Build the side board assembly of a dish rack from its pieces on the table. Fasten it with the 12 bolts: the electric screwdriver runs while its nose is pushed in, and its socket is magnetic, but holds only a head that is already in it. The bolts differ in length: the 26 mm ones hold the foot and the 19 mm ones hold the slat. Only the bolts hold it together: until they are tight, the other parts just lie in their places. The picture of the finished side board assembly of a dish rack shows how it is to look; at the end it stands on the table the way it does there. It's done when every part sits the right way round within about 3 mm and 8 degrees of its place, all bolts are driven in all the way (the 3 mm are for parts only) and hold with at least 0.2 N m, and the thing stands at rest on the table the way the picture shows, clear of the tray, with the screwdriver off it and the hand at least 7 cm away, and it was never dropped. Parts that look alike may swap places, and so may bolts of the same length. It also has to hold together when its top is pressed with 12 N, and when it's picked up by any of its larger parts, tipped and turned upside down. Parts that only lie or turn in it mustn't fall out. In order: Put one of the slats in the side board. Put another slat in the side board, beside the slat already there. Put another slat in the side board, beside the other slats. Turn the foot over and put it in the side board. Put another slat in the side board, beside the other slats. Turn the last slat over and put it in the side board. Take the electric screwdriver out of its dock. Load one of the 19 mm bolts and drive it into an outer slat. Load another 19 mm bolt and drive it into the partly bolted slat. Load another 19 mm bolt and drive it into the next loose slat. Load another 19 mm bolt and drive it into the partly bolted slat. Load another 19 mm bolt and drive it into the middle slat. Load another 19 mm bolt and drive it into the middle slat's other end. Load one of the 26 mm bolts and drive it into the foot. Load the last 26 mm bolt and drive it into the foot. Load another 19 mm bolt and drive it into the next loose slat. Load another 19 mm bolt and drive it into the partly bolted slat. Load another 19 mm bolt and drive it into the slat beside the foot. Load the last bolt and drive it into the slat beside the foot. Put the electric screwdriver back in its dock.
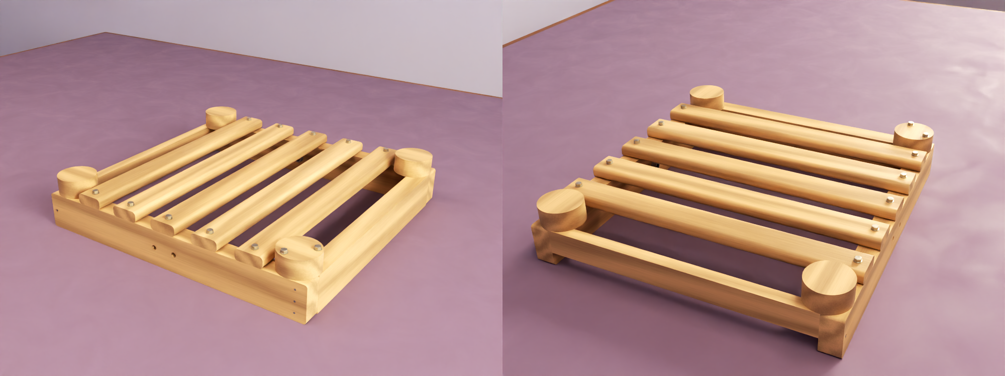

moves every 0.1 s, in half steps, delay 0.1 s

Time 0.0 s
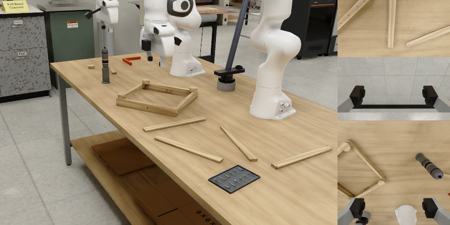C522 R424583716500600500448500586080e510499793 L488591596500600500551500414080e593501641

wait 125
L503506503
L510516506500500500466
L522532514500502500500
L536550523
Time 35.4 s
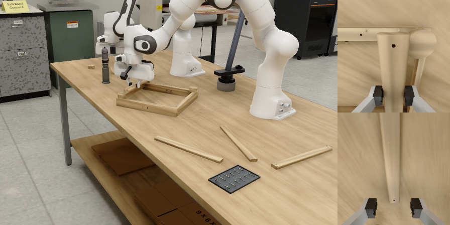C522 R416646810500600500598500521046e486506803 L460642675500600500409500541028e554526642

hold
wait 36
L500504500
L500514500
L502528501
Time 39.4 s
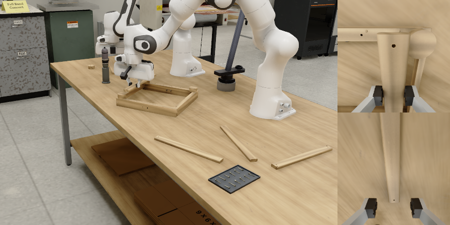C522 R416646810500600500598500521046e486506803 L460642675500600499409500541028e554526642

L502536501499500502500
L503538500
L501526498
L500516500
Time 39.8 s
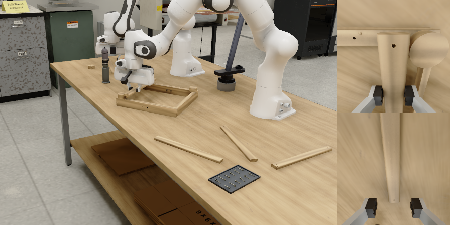C522 R416646810500600500598500521046e486506803 L461648675500600499409500541028e551529642

L499506502
L500504500
L501504498
L500504500
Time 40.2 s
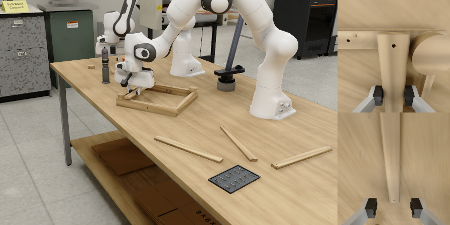C522 R416646810500600500598500521046e486506803 L461651675499600499409500541028e550531642

L500504500
L500504500
L500506500
hold
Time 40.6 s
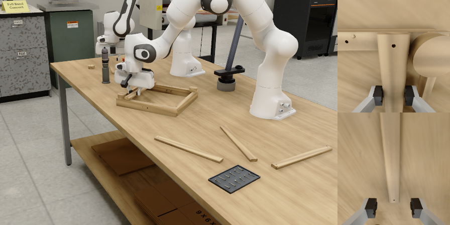C522 R416646810500600500598500521046e486506803 L461652675500600499409500541028e550531642

hold
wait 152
L500502500499500502514
L500502500499500502510
hold
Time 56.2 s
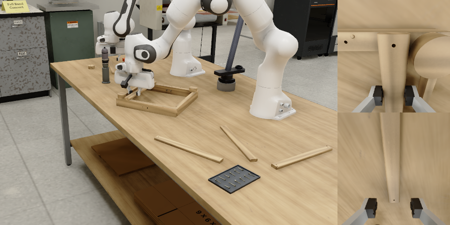C522 R416646810500600500598500521046e486506803 L461652675499600499409500541029e549531642

L500502500500500500500
R500504500 L500498500
R500512500 L498490499
R500524500500498500500 L501480498
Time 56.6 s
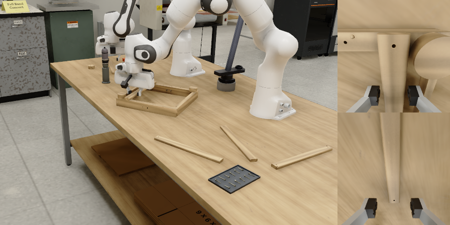C522 R416647810500600500598500521046e486506803 L461652675499600499409500541038e549531642

R500538500499494502500 L504466495500498500500
R500546500500494500500 L509458487500496500508
R500542500500496500500 L516460469500490500500
R498532499 L529472448500484500500
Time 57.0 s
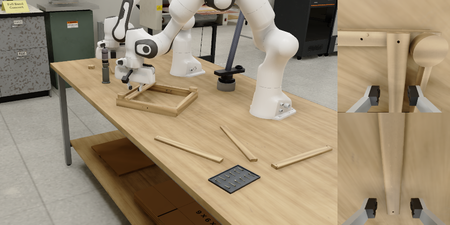C522 R416656810500600500597500525046e477511802 L463644672499600499407499538046e554525641

R500524500 L540486426500478500500
R498518499 L548496412501474498500
R500514500 L553504403501472498500
R500510500 L554504401501472498500
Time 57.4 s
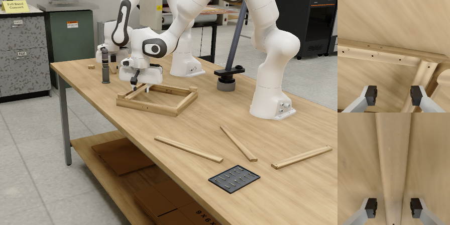C522 R416660810500600500597500525046e474513802 L471642657499600499403499523046e560520638

R500508500 L555504402501472498500
R500508500 L554504404500470500500
R500506500 L556504405498470499500
R500504500500500500460 L556504405500472497500
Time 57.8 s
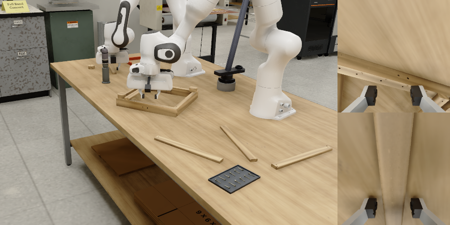C522 R416662810500600500597500525046e472515802 L484643634499600499400499499046e570514632

R500502500500500500460 L554502404501472498500
R502500501500500500460 L556504405501472498500
R500500500500500500490 L556504405500470500500
R500500500500500500490 L557506404498470499500
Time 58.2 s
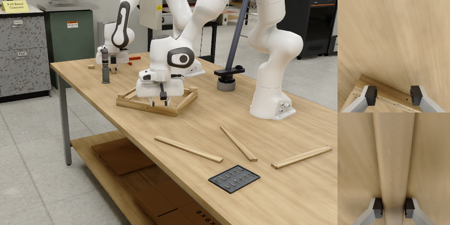C522 R416662810500600500597500525028e472515802 L495644614499600500402499478046e576511628

R500500500500500500490 L555504402498472499500
L554504404500472500500
L553502403500470500500
L555502402501470498500
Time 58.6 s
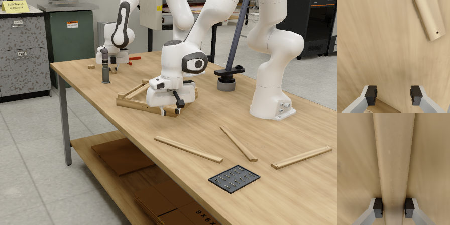C522 R416662810500600500597500525028e472515802 L507645594499600500409499458046e581510624

L557502404501472498500
L558504402500472500500
L554506404498472499500
L554506404498470499500
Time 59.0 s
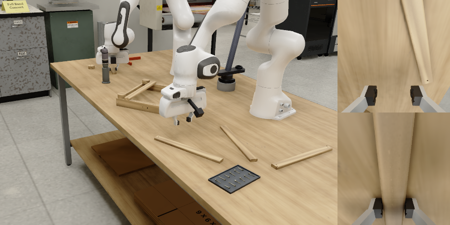C522 R416662810500600500597500525028e472515802 L517645576500600500419500442046e584510619

L554504404500470500500
L553504405500472500500
L548504414498474499500
L540504432498478499500
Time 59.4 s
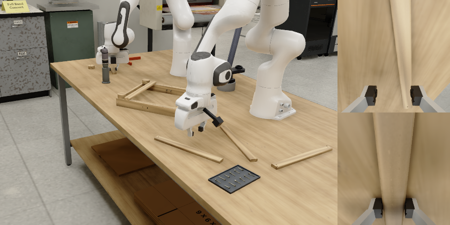C522 R416662810500600500597500525028e472515802 L529646554500600500434500425046e587513612

L529500451500484500500
L516500469500492500500
L507500485
hold
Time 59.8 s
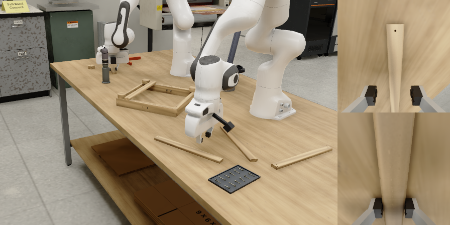C522 R416662810500600500597500525028e472515802 L534647547500600501440501420046e588514609

hold
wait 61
R500498500
R500492500
R500482500
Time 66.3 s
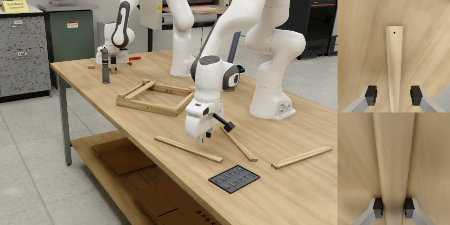C522 R416662810500600500597500525028e472515802 L534646547500600500440501420046e588514609

R501466496500498500500
R504448493500494500500
R510430485500490500500
R517418475500484500500
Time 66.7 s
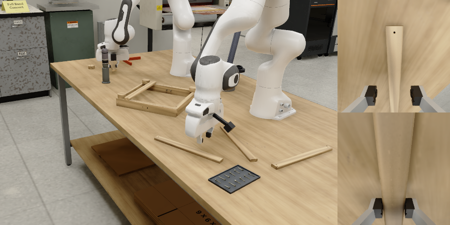C522 R416655809500600500596500527028e478511802 L534646547500600500440501420046e588514609

R523410464500478500500
R527406460501474498500
R528402455501470498500
R529404454501470498500
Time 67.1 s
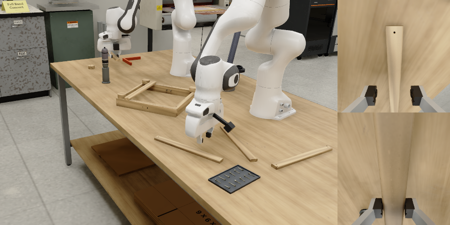C522 R422635802500600500590500543028e504499805 L534646547500600500440501420046e588514609

R532408451500468500500
R535412448498464499500
R537418439498460499500
R542424433500456497500
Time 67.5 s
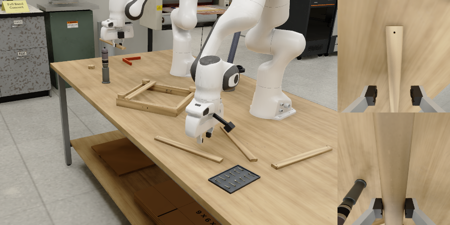C522 R428618793499600500579501561028e522497809 L534646547500600500440501420046e588514609

R546430429501454498500
R546432426500452500500
R547442424498450499500
R550454421500448497500
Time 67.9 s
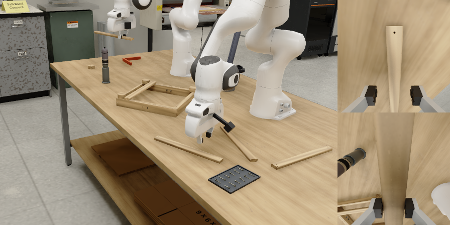C522 R437603778499600500555500583028e538499815 L534646547500600500440501420046e588514609

R554470417500446497500
R558482412500444500500
R560488409498442499500
R559492408498440499500
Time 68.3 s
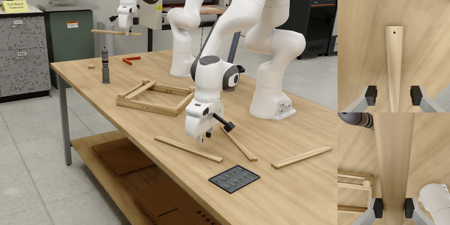C522 R448596761500600501519499598028e543501820 L534646547500600500440501420046e588514609

R559498408500440497500
R557506409500442500500
R555518412498444499500
R554534417498446499500
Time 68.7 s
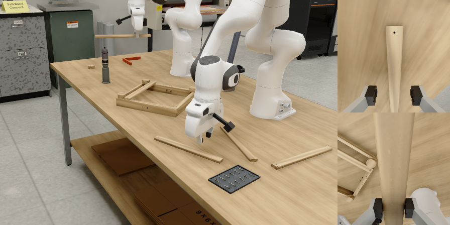C522 R462595740499600501472499596028e537500820 L534646547500600500440501420046e588514609

R553548421498448499500
R551556423498450499500
R547564427498454499500
R543572432497458500500
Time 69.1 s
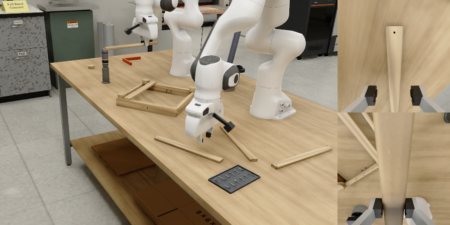C522 R471604726500600501442499581028e530498813 L534646547500600500440500420046e588514609

R540582439497462500500
R534590445498464499500
R532594448498466499500
R529592451497470500500
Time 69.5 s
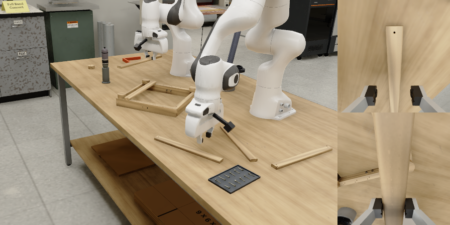C522 R479620713501600501421500561028e520498797 L534646547500600500440500420046e588514609

R530586457499474502500
R526574461497476500500
R518554473497482500500
R512532484497490500500
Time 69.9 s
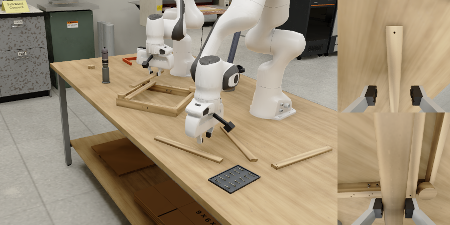C522 R485637704501600502410500544028e511503779 L534646547500600500440500420046e588514609

R507514492
R503506497 L500500500
hold
hold
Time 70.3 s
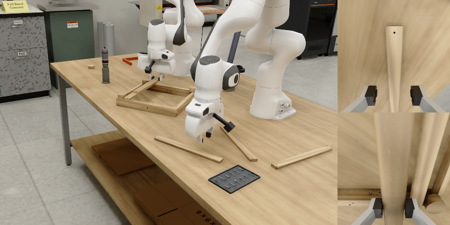C522 R486642702500600500409500540028e509505774 L534646547500600500440500420046e588514609

hold
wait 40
R500508500
R500516503
R500528506500500503500
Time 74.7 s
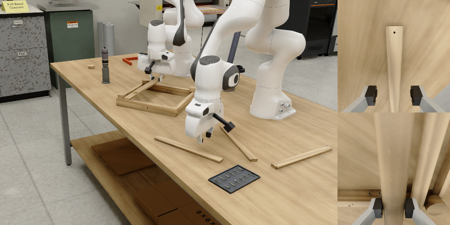C522 R487643702501600501409500540028e509505774 L534646547500600500440501420046e588514609

R499534504
R502534504
R500524500
R500514500
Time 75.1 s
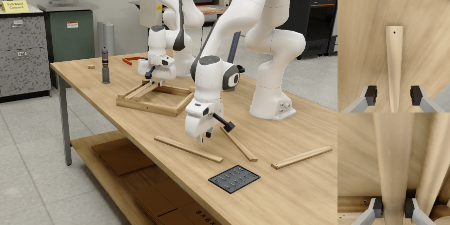C522 R487650703499600501409499540028e506508768 L534646547500600500440501420046e588514609

R500508500
R500504500
hold
R498502499
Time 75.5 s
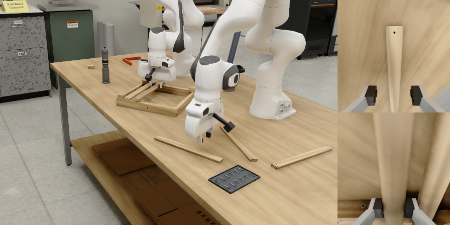C522 R487651703499600501409499540028e505509767 L534646547500600500440501420046e588514609

R500502500
R500504500
R500504500
R500504500
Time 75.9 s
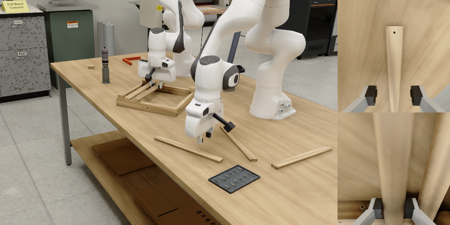C522 R486652703499600501409499541028e505509766 L534646547500600500440501420046e588514609

R500504500
hold
hold
hold
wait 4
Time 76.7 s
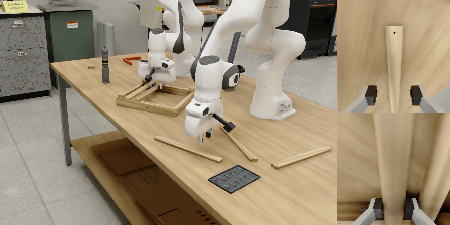C522 R486652703499600500409499541028e505509766 L534646547500600500440501420046e588514609

hold
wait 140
R500500500500500500514
R500500500500500500510
hold
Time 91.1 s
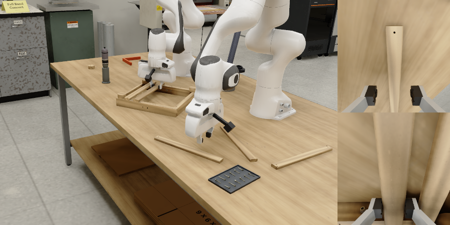C522 R486652703499600501409499541038e505510766 L534646547500600500440501420046e588514609

hold
hold
hold
R500496500 L500506500
